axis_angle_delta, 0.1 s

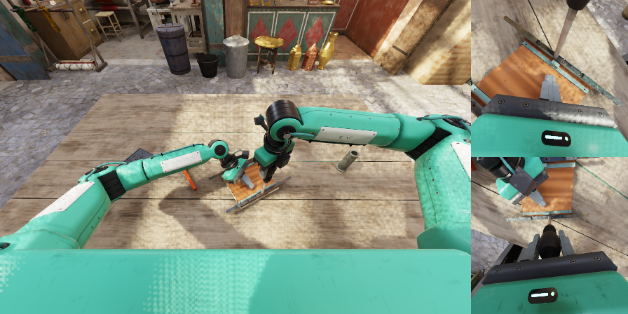R 421 -107 192, 0 0 -100, 59 -81 0, 38. L 454 -62 31, -36 -62 -70, -86 50 0, 0. Base. Head 0 52. Camera 129 0 642, 61 0 -79, 0 -100 0

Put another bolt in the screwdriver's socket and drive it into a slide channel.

right position: 0.0 -0.1 1.5; rotation: -0.50 -0.72 -0.49 0.2; gripper: 2.8
left position: 0.0 0.0 -0.7; rotation: 0.95 -0.29 0.15 0.6
base: 0.0 0.0 0.0
head: 0.1 0.0
